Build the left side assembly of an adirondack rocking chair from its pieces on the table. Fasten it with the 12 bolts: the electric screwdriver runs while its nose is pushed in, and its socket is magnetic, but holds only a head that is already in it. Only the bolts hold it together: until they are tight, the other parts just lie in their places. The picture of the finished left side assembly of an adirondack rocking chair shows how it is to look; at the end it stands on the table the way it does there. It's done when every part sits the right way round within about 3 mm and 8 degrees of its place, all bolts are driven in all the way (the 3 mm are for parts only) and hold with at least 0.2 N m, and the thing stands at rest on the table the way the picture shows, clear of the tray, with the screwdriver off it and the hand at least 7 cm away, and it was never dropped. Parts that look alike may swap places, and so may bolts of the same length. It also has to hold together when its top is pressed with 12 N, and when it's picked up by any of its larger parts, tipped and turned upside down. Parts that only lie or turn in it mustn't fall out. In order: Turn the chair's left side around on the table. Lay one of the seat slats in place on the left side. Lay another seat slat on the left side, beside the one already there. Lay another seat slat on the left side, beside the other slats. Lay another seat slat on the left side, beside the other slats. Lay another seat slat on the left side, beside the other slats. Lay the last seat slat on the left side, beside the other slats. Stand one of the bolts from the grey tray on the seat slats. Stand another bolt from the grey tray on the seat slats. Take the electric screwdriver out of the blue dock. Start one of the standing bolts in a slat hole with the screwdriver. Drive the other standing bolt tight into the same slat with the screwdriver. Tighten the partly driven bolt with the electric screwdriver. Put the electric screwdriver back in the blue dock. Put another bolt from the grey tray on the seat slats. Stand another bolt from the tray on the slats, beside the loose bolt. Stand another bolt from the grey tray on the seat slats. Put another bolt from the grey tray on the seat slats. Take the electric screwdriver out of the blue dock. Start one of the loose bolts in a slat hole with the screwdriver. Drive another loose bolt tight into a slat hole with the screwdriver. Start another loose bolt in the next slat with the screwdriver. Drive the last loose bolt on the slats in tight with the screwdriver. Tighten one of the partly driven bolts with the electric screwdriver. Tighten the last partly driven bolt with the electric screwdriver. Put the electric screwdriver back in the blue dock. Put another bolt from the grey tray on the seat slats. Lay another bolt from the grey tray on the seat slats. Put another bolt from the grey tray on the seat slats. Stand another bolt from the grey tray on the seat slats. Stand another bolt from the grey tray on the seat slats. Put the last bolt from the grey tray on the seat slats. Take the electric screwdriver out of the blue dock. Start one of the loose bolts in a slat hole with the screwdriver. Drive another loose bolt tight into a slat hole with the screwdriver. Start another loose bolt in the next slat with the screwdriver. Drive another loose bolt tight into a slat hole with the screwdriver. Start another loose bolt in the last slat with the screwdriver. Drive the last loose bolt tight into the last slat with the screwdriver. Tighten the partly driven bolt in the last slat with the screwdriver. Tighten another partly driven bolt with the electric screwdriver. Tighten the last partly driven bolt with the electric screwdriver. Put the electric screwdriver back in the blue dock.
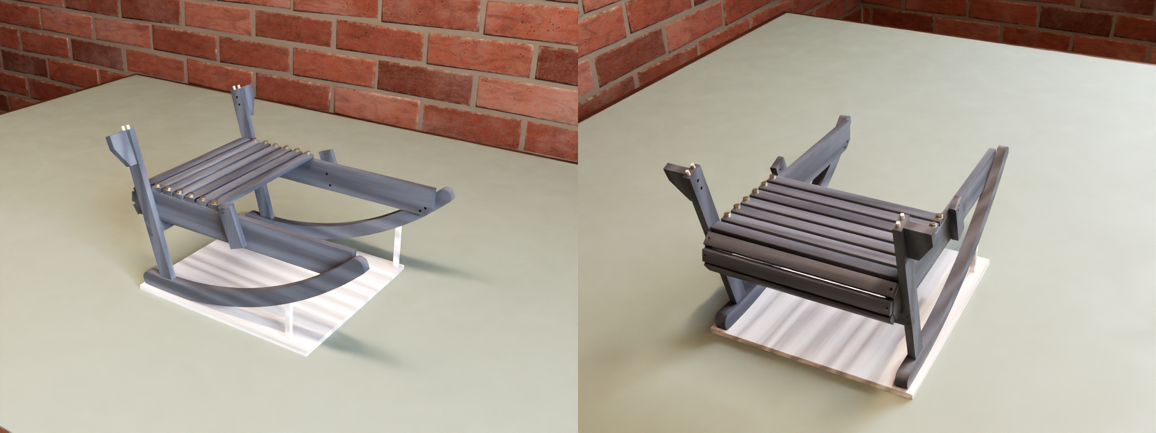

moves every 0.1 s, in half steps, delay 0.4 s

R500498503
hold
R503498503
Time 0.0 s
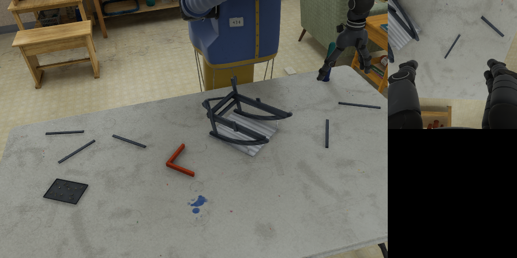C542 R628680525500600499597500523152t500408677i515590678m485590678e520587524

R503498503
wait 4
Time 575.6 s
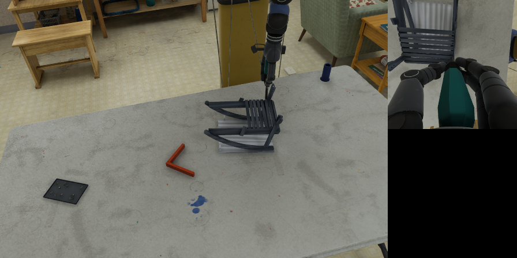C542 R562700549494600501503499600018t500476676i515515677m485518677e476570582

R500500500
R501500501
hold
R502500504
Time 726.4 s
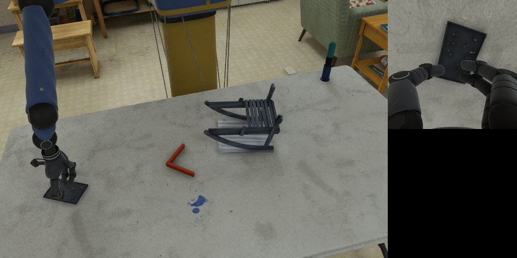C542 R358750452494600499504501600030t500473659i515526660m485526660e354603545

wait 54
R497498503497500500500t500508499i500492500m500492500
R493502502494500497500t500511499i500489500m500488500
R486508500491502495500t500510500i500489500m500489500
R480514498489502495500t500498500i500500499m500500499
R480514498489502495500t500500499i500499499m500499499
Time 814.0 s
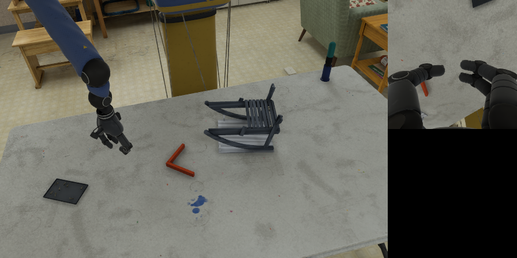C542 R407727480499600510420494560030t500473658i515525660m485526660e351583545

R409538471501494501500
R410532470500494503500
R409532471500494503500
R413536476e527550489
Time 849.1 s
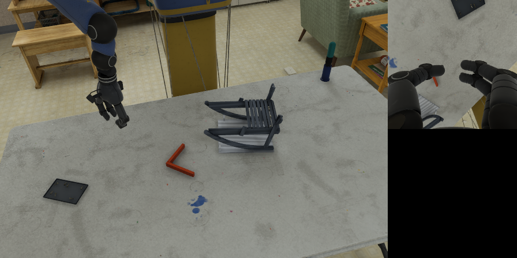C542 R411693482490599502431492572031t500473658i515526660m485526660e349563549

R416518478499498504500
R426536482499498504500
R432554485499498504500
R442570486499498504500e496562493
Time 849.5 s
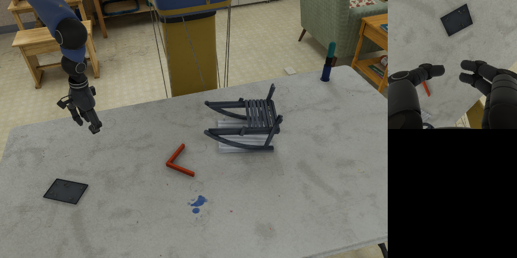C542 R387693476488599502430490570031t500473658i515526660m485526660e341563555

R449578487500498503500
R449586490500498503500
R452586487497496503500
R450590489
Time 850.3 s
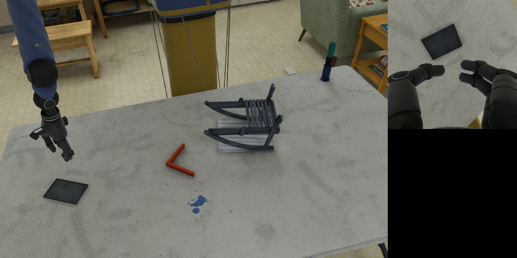C542 R358720468484599503428486568031t500473658i515526660m485526660e340579554

R470560491e517570494
R479542496e507566501
R486528503
R497512503499498501500
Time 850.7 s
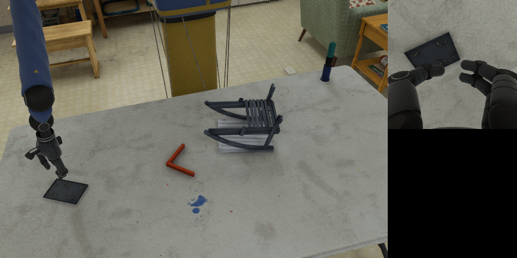C542 R346740465483598503427485566031t500473658i515526660m485526660e344591550

hold
hold
hold
R500496503
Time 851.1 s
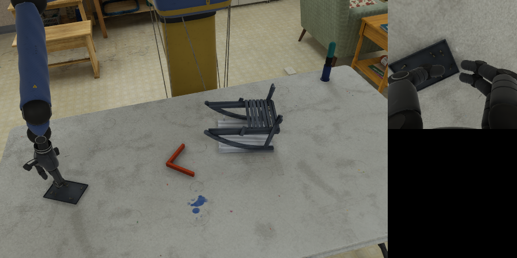C542 R341751464482598502427485566031t500473658i515526660m485526660e345602550

hold
hold
hold
hold
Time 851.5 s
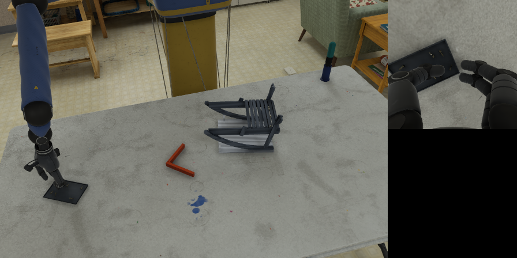C542 R341752464482598502426485566031t500473658i515526660m485526660e346602550

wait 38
Rt500507500i500494500m500495500
R503498503500496500500t500513500i500488500m500488500
R503500503499492499500i500488500
R502502504497488500500t500499500i500500499m500500499
R502504504499486501500t500500499i500499499m500499499
R502504504500484500500t500503497i500497498m500497498
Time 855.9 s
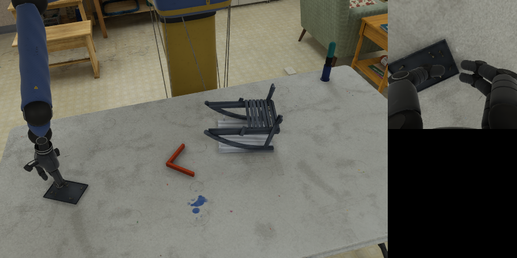C542 R341752464482598502426485566028t500474658i515525660m485525660e346602550

R503504503500486500500t500506497
R503500503500490500500i500496499m500496499
R503498503500492500500t500503500i500497500m500497500
Rt500502500i500498500
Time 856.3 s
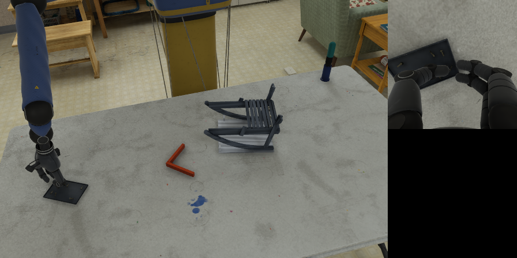C542 R341753464481598500421485559014t500481658i515517659m485518659e345602551

Rt500502500i500498500m500498500
Rt500502500i500498500m500498500
Rt500497503i500502502m500501502
hold
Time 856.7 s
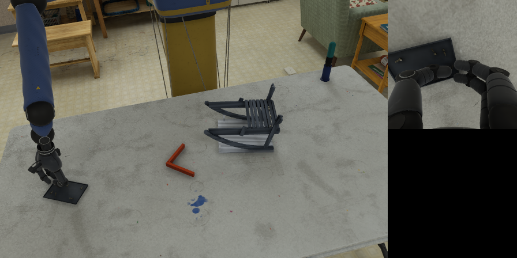C542 R341754464481598498416485552003t500487656i515512658m485513658e345602551

hold
R501500501
R501504501
R502508504
R503510503497500500500
R503508503
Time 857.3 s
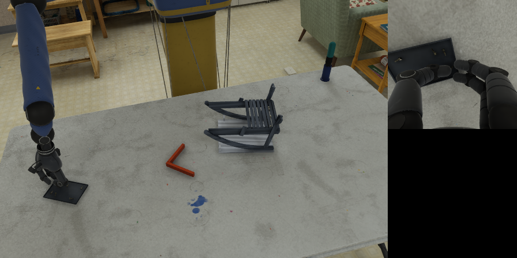C542 R341754464481598498416485552004t500486659i515513660m485512660e345602551

R501504501
R501502501500500500500
R501502501
hold
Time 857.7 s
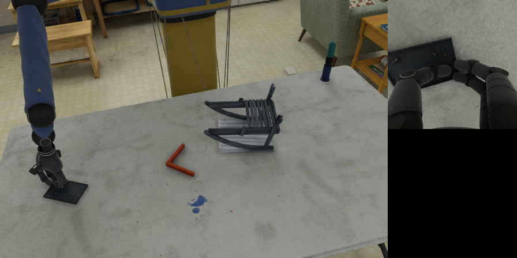C542 R341757464481598498416485552005t500486659i515513660m485513660e345603551

R502502504
hold
hold
Rt500498501m500501501
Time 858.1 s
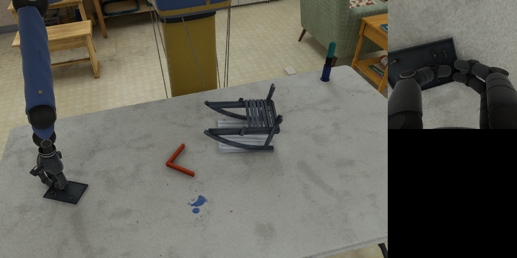C542 R341758463482598498416485552004t500486658i515513660m485512660e346604551

hold
Rt500498502
Rt500498502m500502501
Rt500503501i500495500m500496501
Rt500504501
Ri500495500m500495500
Rt500499501i500499500m500500501
Rt500501499i500499499m500499499
Ri500498499m500498500
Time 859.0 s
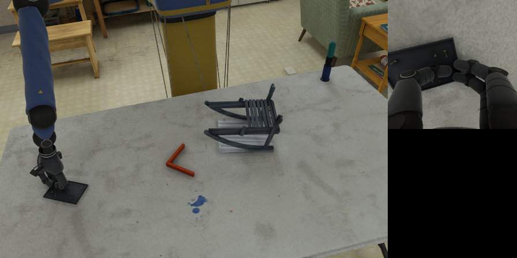C542 R341758463482598498416486552003t500487658i515512660m485512660e346605550

hold
hold
Rt500501500m500499500
hold
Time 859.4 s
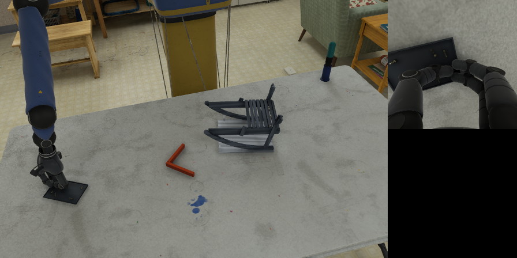C542 R341758464482598498416486552000t500490658i515508660m485508659e346605550

hold
hold
R500498503
hold
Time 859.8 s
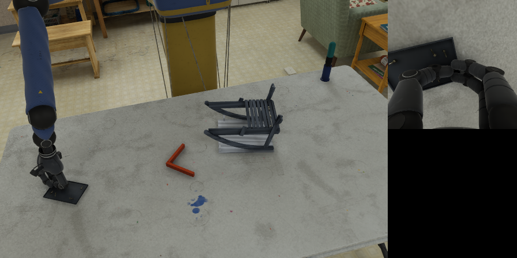C542 R341759464482598498416485552000t500490657i515506659m485508659e346605550

hold
hold
R500496503
R502492504
R502490504
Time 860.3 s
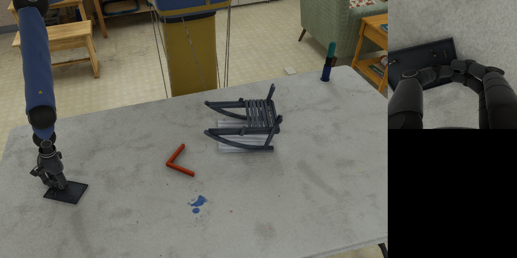C542 R341759464482598498416485552000t500491657i515506659m485508659e346605550

R500486503t500502499m500498499
R500486503t500502499i500498499m500498499
R502486504t500503499m500497499
R501488501
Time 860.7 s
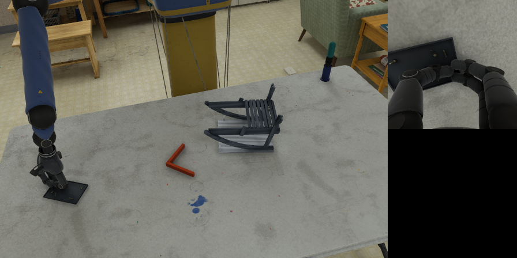C542 R341758464482598498416485552000t500491657i515506659m485508659e346604551

Rt500503499i500497499
Rt500503498m500497499
Rt500503498i500497499
Rt500504498i500497499m500497499
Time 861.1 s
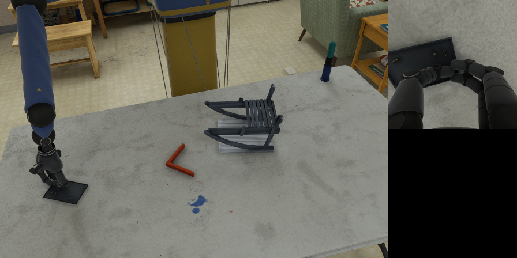C542 R341756464482598498416485552000t500492657i515506659m485506658e345603551

Rm500497499
R502494504
R502492504t500503499
R502490504
R504486507t500502499i500498499m500498499
R507482513
R510484521
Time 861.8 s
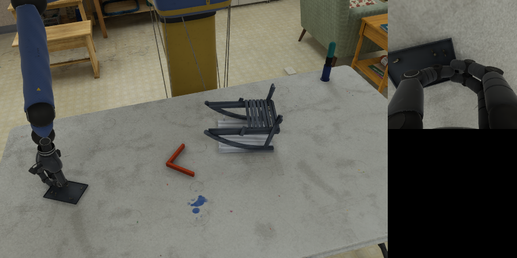C542 R341756464482598498416485552000t500493657i515505659m485505659e344603551

R511486524
R510490521
R509494514
R506496508
